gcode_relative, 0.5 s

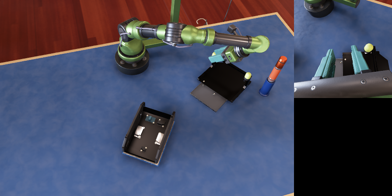R 219 319 186, -54 -43 -72, -62 78 0, 38. Camera 962 -178 1086, -55 15 -82, 26 97 0

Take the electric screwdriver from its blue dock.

G91 G1 X28.2 Y58.4 Z74.7 A16.1 B-18.8 C5.1 S44.1
